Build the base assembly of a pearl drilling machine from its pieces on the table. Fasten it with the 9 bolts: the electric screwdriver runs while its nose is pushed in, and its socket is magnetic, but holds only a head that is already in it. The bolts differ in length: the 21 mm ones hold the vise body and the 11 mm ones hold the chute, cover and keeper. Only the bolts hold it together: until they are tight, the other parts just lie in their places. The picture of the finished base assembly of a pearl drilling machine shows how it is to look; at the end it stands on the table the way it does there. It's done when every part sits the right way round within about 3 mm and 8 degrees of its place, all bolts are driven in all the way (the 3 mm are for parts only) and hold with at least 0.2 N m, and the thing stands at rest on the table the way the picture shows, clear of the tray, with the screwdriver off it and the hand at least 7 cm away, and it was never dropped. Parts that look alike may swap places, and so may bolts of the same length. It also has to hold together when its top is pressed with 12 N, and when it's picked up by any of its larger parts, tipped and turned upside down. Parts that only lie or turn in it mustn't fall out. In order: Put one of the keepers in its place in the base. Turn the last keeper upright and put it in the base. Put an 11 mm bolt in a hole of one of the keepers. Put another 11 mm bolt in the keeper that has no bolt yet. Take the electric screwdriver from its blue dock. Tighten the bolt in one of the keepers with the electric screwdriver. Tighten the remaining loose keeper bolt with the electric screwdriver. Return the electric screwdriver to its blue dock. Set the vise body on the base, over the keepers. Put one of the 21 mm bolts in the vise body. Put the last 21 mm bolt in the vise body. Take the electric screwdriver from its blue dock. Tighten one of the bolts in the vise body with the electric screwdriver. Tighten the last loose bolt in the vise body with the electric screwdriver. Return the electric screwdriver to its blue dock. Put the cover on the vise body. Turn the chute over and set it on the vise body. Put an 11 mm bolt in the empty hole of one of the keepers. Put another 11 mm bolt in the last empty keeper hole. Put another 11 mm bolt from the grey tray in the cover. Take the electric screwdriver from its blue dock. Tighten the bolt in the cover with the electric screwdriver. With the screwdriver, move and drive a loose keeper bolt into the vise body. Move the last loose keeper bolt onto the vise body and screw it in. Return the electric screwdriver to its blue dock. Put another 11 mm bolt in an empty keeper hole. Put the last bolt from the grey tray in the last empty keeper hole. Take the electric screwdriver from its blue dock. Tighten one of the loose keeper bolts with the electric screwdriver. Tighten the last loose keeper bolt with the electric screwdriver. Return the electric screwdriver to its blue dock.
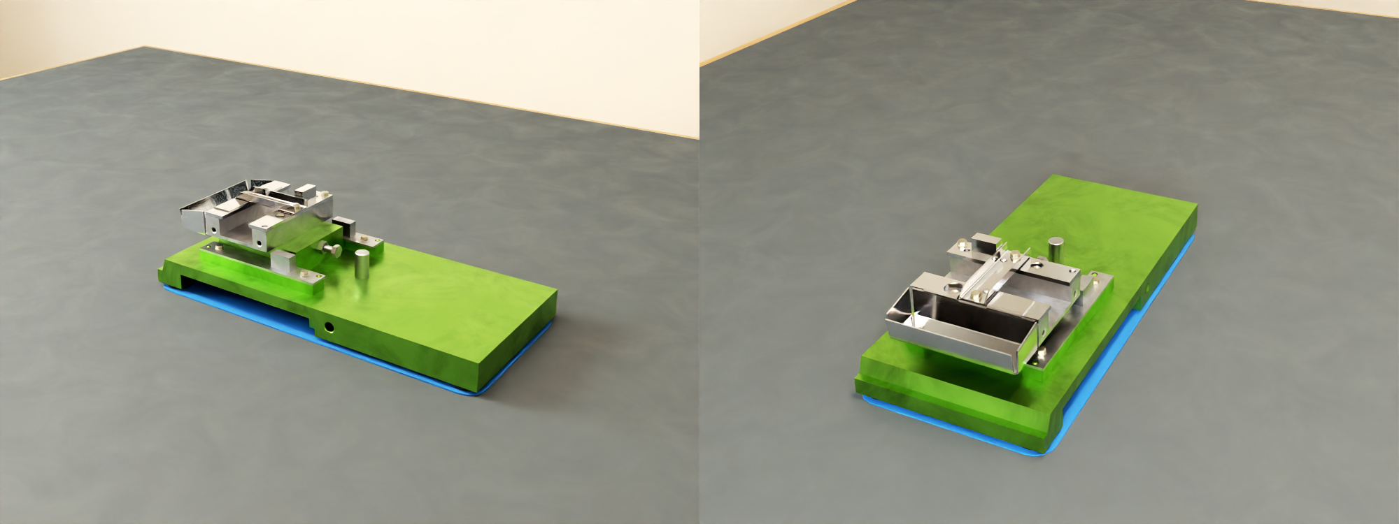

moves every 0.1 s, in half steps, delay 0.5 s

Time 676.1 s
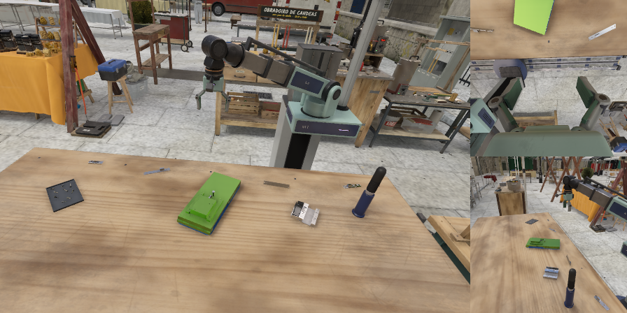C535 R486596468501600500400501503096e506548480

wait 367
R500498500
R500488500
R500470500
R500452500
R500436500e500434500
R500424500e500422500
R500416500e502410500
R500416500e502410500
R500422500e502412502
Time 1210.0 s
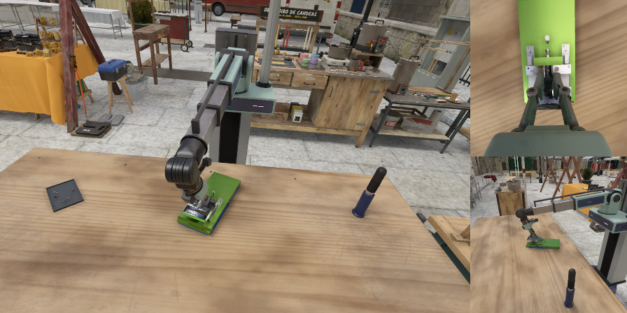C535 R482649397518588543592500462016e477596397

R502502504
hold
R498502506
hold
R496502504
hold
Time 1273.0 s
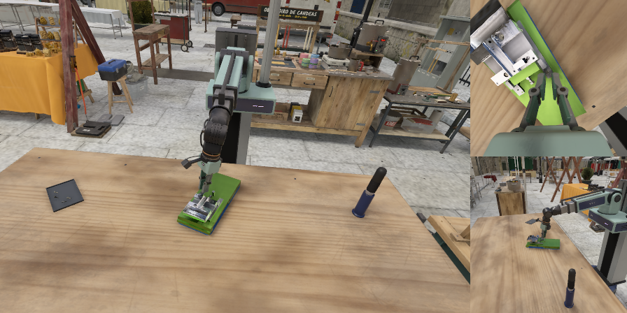C535 R482652417484598488440499580011e494593448

R451530489
R466530492
R478524497
hold
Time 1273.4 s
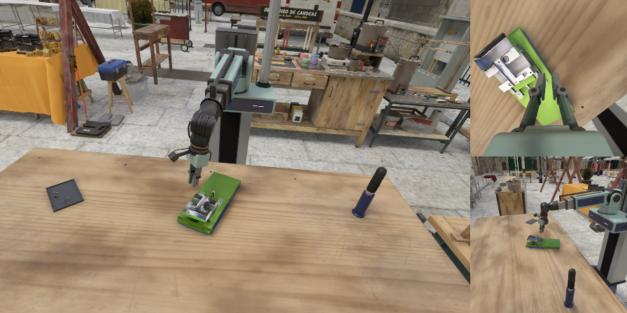C535 R471645415485598489440500580011e486587446

hold
R500502500
hold
hold
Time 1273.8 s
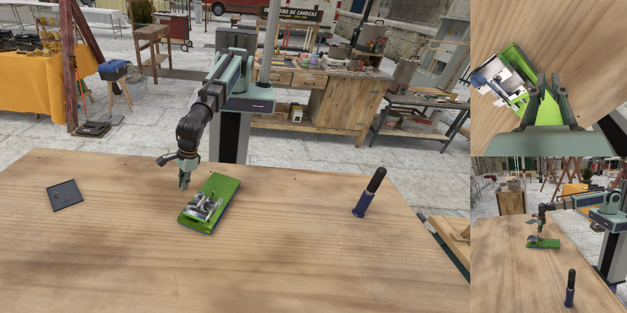C535 R463649413486598490440500580011e478590443

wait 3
B500499500
B500493500
B500483500
B499472500
B499461500
B499452500
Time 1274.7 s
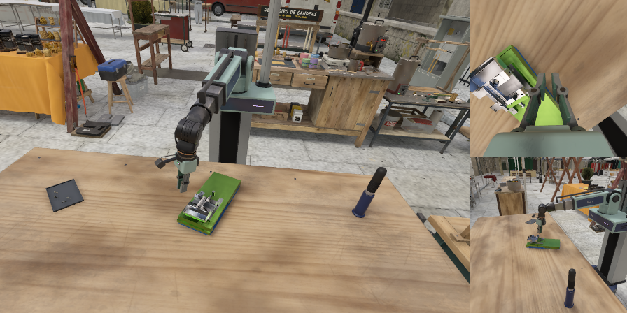C535 R462651413486598490440499580011e477591442

B499444501
R498500500 B499439501
B499434500
B498431500
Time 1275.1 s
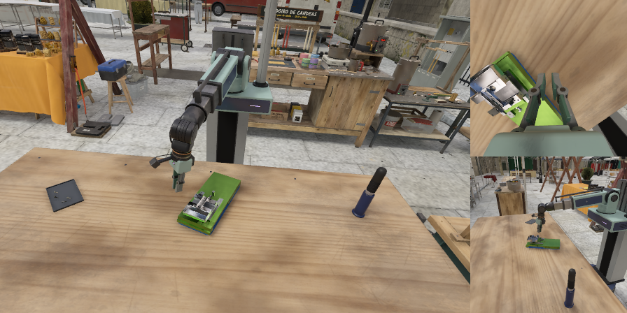C535 R456651413485598490440499580011e471591443

B498430500
B499431501
B499433501
B498437501
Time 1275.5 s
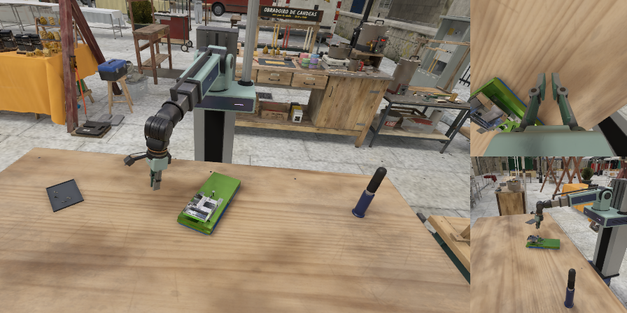C535 R434651414486598490440499580011e448591443

B498443500
B499451500
B499460500
B499469500
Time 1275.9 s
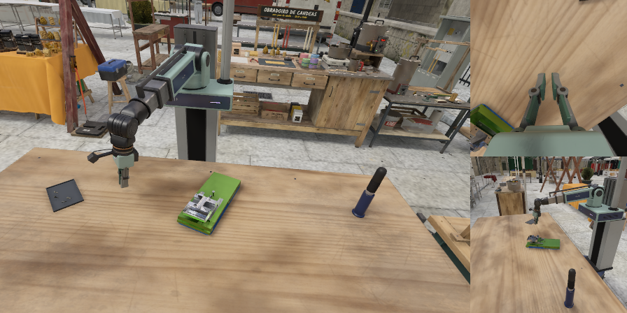C535 R405651415486598490440499580011e419591444

B500479500
hold
hold
hold
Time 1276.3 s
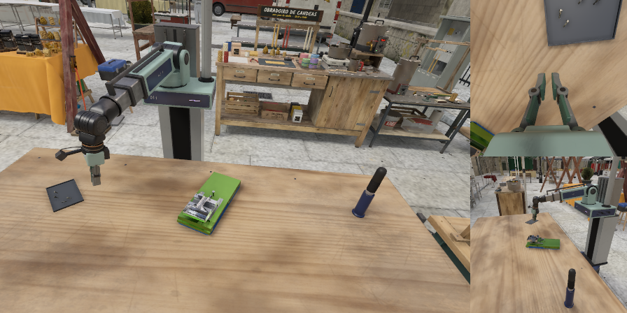C535 R381651416486598490439499580011e395591445

hold
hold
hold
hold
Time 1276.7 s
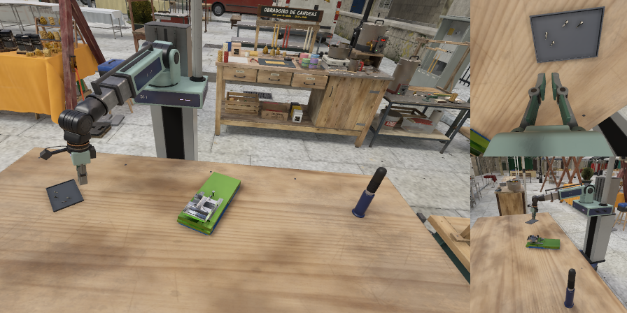C535 R371651416486598490439499580011e385591445

hold
hold
hold
hold
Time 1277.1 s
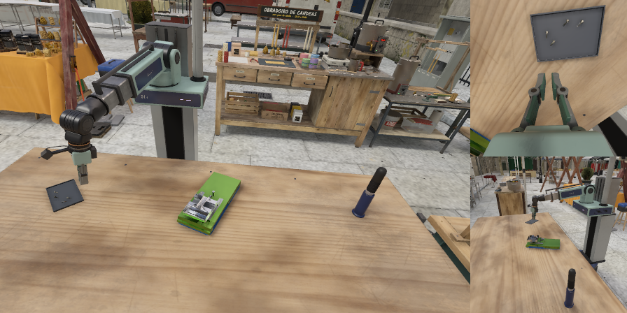C535 R372651416486598490439499580011e386591445

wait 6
R490504499502502496500
R478506497507506490500
R462512496513514481500
R450516495520520471500
R442518493526528459500
R436520492531534450500
R432518490532540440500
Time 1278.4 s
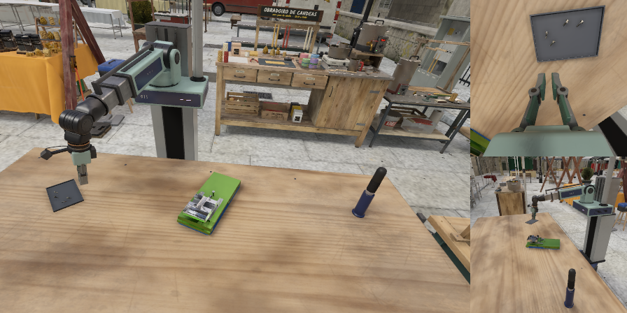C535 R371651416486599490440500580011e386591445

R430518492530542434500
R432516492526544429500
R434516490524544429500
R435516488518542429500
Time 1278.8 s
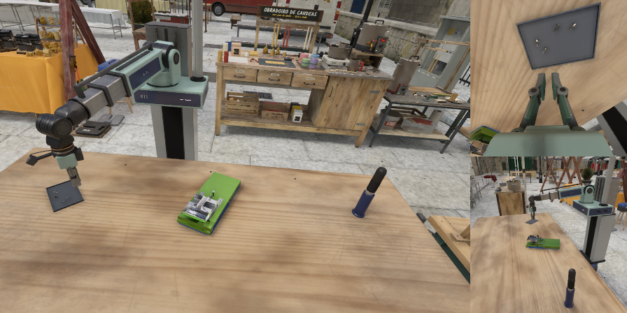C535 R364653415502600502449500586011e373593439

R435516486514542429500
R437514488510538434500
R439514488506534440500
R444514491503528450500
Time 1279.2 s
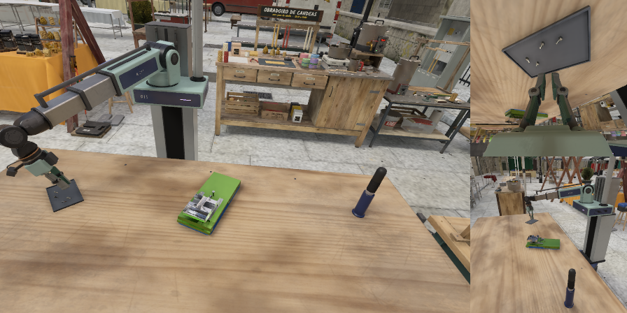C535 R353656414539591512470500596011e346599429

R448514491500524458500
R456512493500518468500
R464508494499514478500
R476504497499508486500
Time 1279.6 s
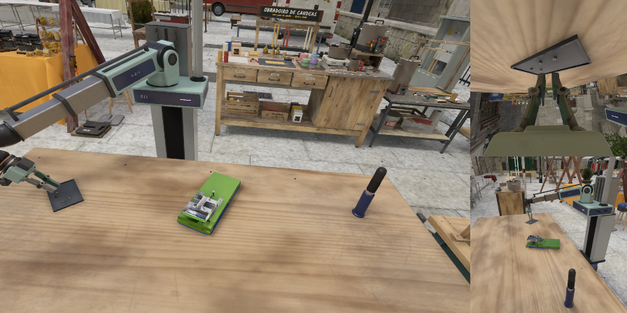C535 R342659412572569506493499600011e319612427

hold
hold
hold
hold
